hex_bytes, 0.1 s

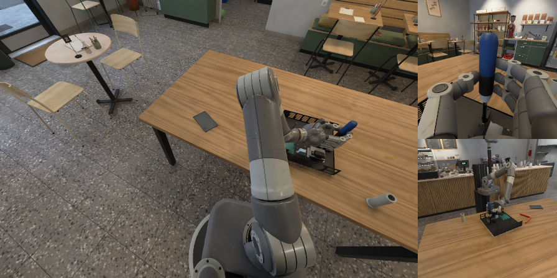R 621 614 445, 100 -1 3, 3 0 -100, 26, tips 0 -27 175, 30 23 178, 0 23 178, -30 22 178. Base. Head 12 56. Camera 788, 0 83 56, 100 0 0

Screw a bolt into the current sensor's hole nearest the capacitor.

819800800800800800ED2800800800800800800800800800800800800800800800800800
